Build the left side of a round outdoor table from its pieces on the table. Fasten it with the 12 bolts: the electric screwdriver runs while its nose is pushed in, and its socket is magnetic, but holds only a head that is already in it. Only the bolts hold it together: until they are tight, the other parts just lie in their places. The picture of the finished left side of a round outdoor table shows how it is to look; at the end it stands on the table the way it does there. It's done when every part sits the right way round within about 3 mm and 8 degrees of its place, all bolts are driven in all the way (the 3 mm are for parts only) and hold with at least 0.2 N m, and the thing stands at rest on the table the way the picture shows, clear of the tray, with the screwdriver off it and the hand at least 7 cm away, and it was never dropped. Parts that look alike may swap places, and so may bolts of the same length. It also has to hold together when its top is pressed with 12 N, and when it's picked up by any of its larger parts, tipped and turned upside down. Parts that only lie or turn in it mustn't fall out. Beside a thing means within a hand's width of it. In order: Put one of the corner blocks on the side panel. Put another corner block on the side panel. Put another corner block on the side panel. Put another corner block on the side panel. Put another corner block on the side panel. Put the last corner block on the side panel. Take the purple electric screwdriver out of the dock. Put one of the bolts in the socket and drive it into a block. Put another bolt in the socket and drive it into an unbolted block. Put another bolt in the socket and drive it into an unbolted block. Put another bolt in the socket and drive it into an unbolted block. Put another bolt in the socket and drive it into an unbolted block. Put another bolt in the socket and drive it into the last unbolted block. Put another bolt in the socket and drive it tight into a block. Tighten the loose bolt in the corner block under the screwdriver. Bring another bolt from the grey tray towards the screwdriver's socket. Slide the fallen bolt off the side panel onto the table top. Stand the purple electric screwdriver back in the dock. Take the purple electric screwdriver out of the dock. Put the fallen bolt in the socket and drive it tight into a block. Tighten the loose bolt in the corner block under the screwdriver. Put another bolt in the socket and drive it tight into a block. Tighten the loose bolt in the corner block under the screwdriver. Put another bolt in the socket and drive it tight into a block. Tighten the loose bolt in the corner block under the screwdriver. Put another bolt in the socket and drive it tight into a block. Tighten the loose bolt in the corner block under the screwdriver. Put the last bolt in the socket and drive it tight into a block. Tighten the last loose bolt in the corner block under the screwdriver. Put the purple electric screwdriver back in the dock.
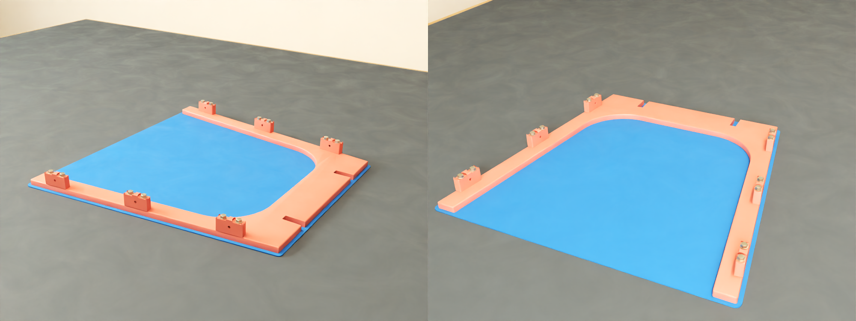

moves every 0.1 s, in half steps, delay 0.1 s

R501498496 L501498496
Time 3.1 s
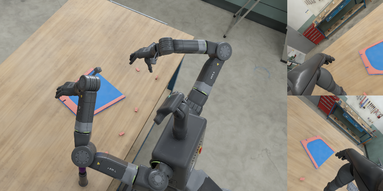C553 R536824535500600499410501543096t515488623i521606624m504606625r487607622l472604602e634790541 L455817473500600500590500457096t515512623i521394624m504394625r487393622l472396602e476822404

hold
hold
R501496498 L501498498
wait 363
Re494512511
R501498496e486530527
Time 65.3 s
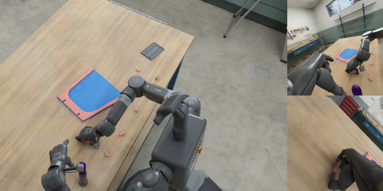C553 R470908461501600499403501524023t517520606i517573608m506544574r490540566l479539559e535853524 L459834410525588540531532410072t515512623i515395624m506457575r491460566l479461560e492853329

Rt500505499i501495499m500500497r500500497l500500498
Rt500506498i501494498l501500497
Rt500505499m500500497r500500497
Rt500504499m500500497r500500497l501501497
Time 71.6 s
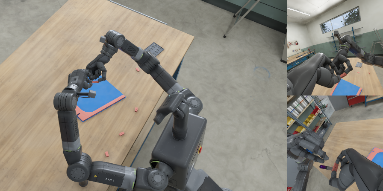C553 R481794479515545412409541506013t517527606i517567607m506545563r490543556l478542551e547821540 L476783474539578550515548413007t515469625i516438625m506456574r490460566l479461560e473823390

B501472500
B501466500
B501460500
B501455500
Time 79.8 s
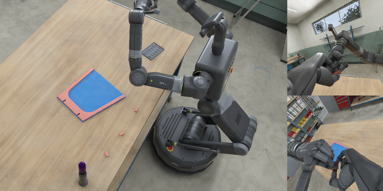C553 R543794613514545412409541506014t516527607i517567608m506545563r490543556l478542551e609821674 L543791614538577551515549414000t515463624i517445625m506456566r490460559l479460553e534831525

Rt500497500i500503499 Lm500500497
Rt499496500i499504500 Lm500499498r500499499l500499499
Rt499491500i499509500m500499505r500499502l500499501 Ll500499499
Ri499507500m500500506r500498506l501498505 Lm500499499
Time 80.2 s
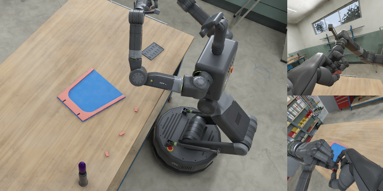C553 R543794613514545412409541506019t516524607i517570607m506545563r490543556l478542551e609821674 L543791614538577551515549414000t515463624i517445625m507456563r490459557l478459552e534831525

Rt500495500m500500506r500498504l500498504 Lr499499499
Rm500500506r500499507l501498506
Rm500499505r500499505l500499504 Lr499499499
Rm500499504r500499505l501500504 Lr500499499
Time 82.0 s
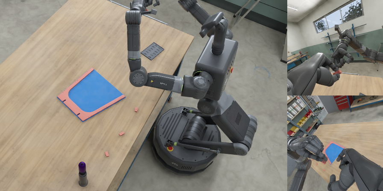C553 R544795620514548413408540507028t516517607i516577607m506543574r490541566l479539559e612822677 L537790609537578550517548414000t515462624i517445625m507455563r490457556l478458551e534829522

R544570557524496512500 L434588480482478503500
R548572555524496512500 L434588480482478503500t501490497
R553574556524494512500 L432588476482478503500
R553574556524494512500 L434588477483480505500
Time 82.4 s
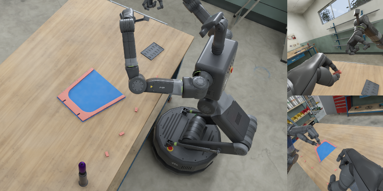C553 R553811633511563423405530511028t516517607i516577607m506543574r490541566l479539559e623831686 L522809605527585545530537412000t515462624i517444625m507455563r490457556l478458551e534836514

R549574558525496510500e576536534 L435586478483480505500t502490497e502524468
R547574556525496510500 L437586482483478505500
R550572556525496510500 L434590483483478505500
R550570556524494512500 L434594483482478503500
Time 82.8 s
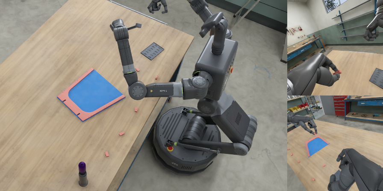C553 R563826645508575435403521512028t516517607i516577607m506543574r490541566l479539559e638839693 L508827600519591538541528413000t515462624i517445625m507455563r490457556l478458551e534841508

R546574558524496512500 L432594478482478503500
R544574557524496512500 L434592477483478505500
R546576558525496510500 L432590478483478505500
R544570554524496509500 L430590479483478505500
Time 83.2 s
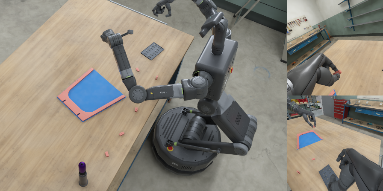C553 R572842657503585448401511512028t516517607i516577607m506543574r490541566l479539559e656845696 L494846596512595529553518418000t516462624i517445625m507455563r490457556l478458551e535847505

R539562547519496508500 L431588480482480506500
R532548537515496507500 L431590480482480506500
R525534526513498506500 L431592480482478503500e502510517
R517522517509498505500 L431592480483478505500
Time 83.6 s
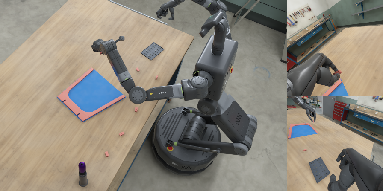C553 R579855667499592460401503510028t516517607i516577607m506543574r490541566l479539559e673846696 L480864592506598519564510424000t516462624i517445625m507455563r490457556l478458551e536850507

R511514509 L432594478483478505500
R506508505502500501500 L436590481483480505500
R505502504 L441578483486482504500
R503500500502500501500 L453560488489484504500
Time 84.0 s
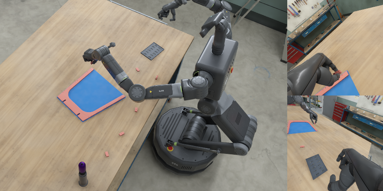C553 R581859670497593464400501509028t516517607i516577607m506543574r490541566l479539559e679844695 L466884588502600507575503433000t516462624i517445625m507455563r490457556l478458551e536853512

L466542491492488504500
R503498497 L478526495495492503500
L485514496496496502500
L491508498
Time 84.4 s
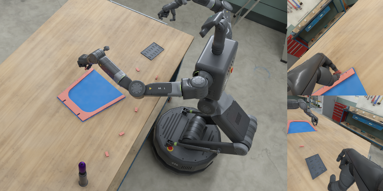C553 R582859671497593465400500509028t516517607i516577607m506543574r490541566l479539559e680844695 L458894586500600501580500440000t516462624i517445625m507455563r490457556l478458551e536853519

L495504496499498502500
hold
L501500496
hold
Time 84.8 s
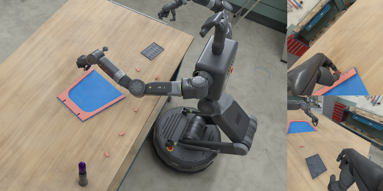C553 R582859671497593464400500509028t516517607i516577607m506543574r490541566l479539559e680844695 L457895586500600500581500441000t516462624i517445625m507455563r490457556l478458551e536853520

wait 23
L503500500
L506502502500498500500
L509504505
L509504505503498500500
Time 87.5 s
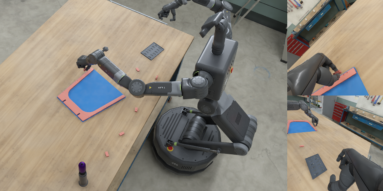C553 R582859671497593464400500509028t516517607i516577607m506543574r490541566l479539559e680844695 L457896586500600500581500441000t516462624i517445625m507455563r490457556l478458551e536854520

L510504503503496500500
L509502502
L509504502
L507506504500498500500
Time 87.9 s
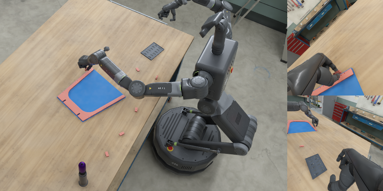C553 R582859671497593464400500509028t516517607i516577607m506543574r490541566l479539559e680844695 L459897587500600501582501443000t516462624i517445625m507455563r490457556l478458551e536855519

L509506505
L511506506503498500500
L506506502
L501508498500498500500
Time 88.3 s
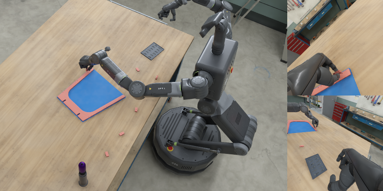C553 R582859671497593464400500509028t516517607i516577607m506543574r490541566l479539559e680844695 L460898588500600501583501444000t516462624i517445625m507455563r490457556l478458551e537856519

L500508497
L501510498
L503506497
L503502497
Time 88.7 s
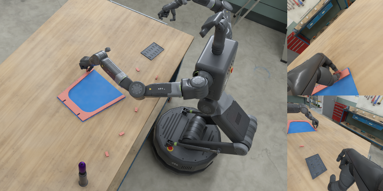C553 R582859671497593464400500509028t516517607i516577607m506543574r490541566l479539559e680844695 L460900588500600501583501445000t516462624i517445625m507455563r490457556l478458551e537857520

L501500498
L501500498
L501500498
hold
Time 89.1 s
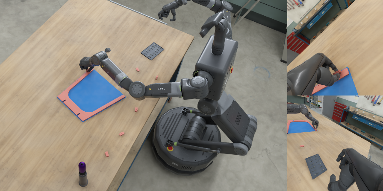C553 R582859671497593464400500509028t516517607i516577607m506543574r490541566l479539559e680844695 L460901589500600501583501445000t516462624i517445625m507455563r490457556l478458551e537858520

hold
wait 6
Lt501495498i501505498
Lt500499500i500501500
Lt500501500i500499500
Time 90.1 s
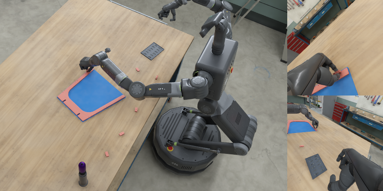C553 R582859671497593464400500509028t516517607i516577607m506543574r490541566l479539559e680844695 L460901588500600501583501445000t516462624i517444625m507455563r490457556l478458551e537858520

Lt500502500i500498500
Lt500502500i500498500
Lt500503500i499497500
Lt500505500i499495500m500501504r500501504l500501503
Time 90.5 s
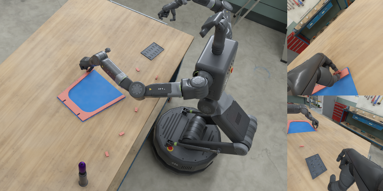C553 R582859671497593464400500509028t516517607i516577607m506543574r490541566l479539559e680844695 L460901588500600501583501445001t515464624i517442625m507455563r490457556l478458551e537858520

Li499495500
Lt500504500m500501508r500502507l501502506
Lm500500505
Lm500500504r500500504l500500503
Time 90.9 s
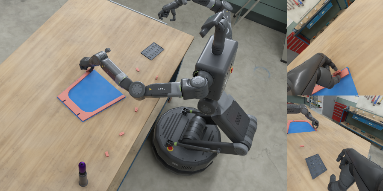C553 R582859671497593464400500509028t516517607i516577607m506543574r490541566l479539559e680844695 L460901588500600501583501445008t515469624i516437626m507456567r490459560l478460554e537858520

Lm500500502r500500502l500500502
Lm500500502r500500502l500500502
Lm500500502l501501502
Lm499500502r500500502
hold
Lm500500502
Lm500500501
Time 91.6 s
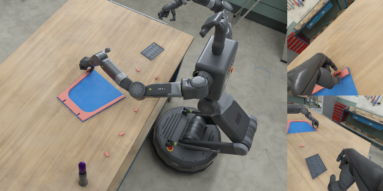C553 R582859671497593464400500509028t516517607i516577607m506543574r490541566l479539559e680844695 L460901588500600501583501445009t515470624i516436626m506456573r490459566l479461559e537858520

hold
hold
Lr500501500
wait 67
L501496498
R501498498500496503500 L501486498
R501498498501492506500 L501474496
R503498500498484512500 L505460478503492497500
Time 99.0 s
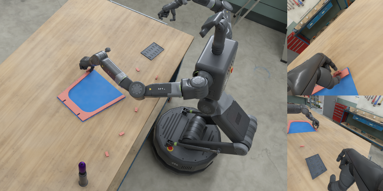C553 R582859671496593465400499508028t516517607i516577607m506543574r490541566l479539559e680844695 L460900589500600501583501445009t515470624i516436626m506456574r490460566l479461559e537858520

R506498499497476516500 L511454458501480493500e495482462
R506496499496468520500 L519456426500464487500
R506496499497464523500 L526466402500452482500
R504498501497464523500 L529478385501446477500
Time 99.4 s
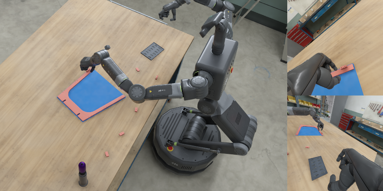C553 R582859671492592462401488490028t516517607i516577607m506543574r490541566l479539559e683844694 L463892579505600502591496459009t515470624i516436626m506456574r490460566l479461559e536855512

R504498501498468522500 L529482382501444477500
R504498498496476517500 L529486385501442477500
R504498498497482513500 L529486385501442477500e513490433
R503498500498488509500e497500500 L532486382502442476500
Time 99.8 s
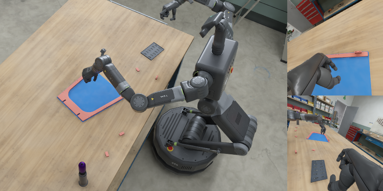C553 R583859671488590457408474472028t516517607i516577607m506543574r490541566l479539559e684845694 L469889556518598508598482497009t515470624i516436626m506456574r490460566l479461559e538854497

R503498500499492504500 L532486379502442476500
L532488379501444477500
R504500498500498500500 L532492382499444479500
L531496383497442482500
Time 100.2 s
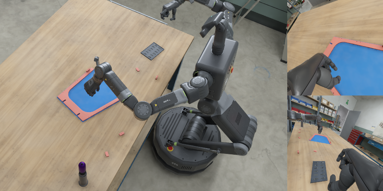C553 R583858671487589456410471467028t516517607i516577607m506543574r490541566l479539559e684845694 L476886533527595518589468534009t515470624i516436626m506456574r490460566l479461559e542852483

R500498500 L534500383494442485500
R500498500 L535502384492442491500
L535506387488444496500
L535510387486444499500
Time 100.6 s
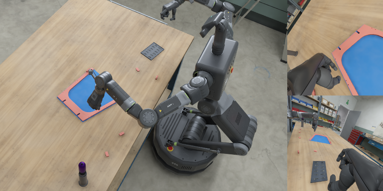C553 R583859671487589456410471467028t516517607i516577607m506543574r490541566l479539559e684845694 L481887513527593525569463562009t515470624i516436626m506456574r490460566l479461559e548851471

L534514388482444500500
L533516387479442504500e538482451
L533518387479442504500
L535518387479444504500
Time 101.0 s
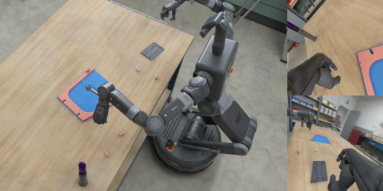C553 R583859671487589456410471467028t516517607i516577607m506543574r490541566l479539559e684845694 L488890488515596522535474590009t515470624i516436626m506456574r490460566l479461559e556849461

L539518389479444504500
L537516391478444505500
L536516395479446506500
L533516406481450505500
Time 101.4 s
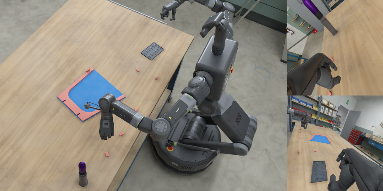C553 R583859671487589456410471467028t516517607i516577607m506543574r490541566l479539559e684845694 L495894466505599512498488599009t515470624i516436626m506456574r490460566l479461559e563846453

L530516416485456503500
L522512435487466503500
L515510453490476502500
L510506469492484501500
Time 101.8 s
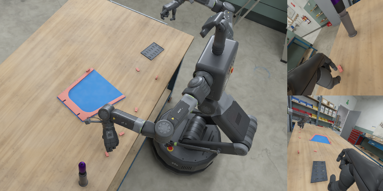C553 R583859671487589456410471467028t516517607i516577607m506543574r490541566l479539559e684845694 L499897451501600504472497596009t515470624i516436626m506456574r490460566l479461559e567844450

L506502479494490501500
L503500487497494500500
hold
L501498498500498500500
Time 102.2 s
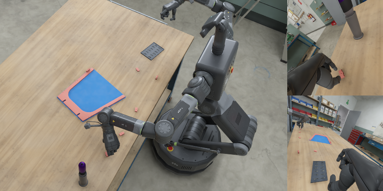C553 R583859671487589456410471467028t516517607i516577607m506543574r490541566l479539559e684845694 L501898446500600500464500593009t515470624i516436626m506456574r490460566l479461559e567844449

L501498498
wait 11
Li500499500
Lt500506502i499491502
Lt499520503i498477502
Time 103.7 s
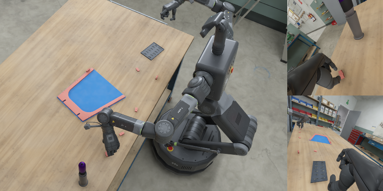C553 R583859671487589456410471467028t516517607i516577607m506543574r490541566l479539559e684845694 L501898445500600500463500593009t515470624i516436626m506456574r490460566l479461559e567844449

Lt500533501i499469500
Lt500533498i500469497
Lt501525496i501479496
Li501489497
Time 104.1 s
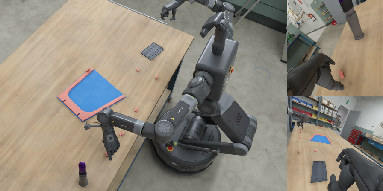C553 R583859671487589456410471467028t516517607i516577607m506543574r490541566l479539559e684845694 L501898445500600500463500593054t515500626i514406627m506456574r490460566l479461559e567844449

hold
hold
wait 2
Rt500499503i499502504
Rt502493511i498510513
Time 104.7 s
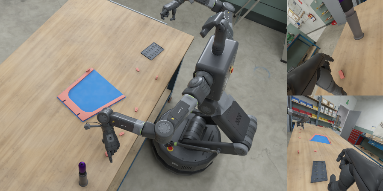C553 R583859671487589456410471467028t516517607i516577608m506543574r490541566l479539559e684845694 L501898445500600500463500593072t516513623i515395624m506456574r490460566l479461559e567844449

Rt501484516i499520516
Rt498475513i500521512
Rt499479506i501517504
Rt499487501
